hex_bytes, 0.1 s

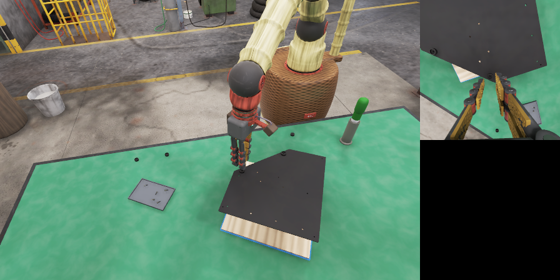R 63 587 513, 0 100 0, -62 0 -78, 26. Base. Camera 776, -4 70 71, 100 6 0

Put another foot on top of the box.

8087F77FA800800800CE78007CF800
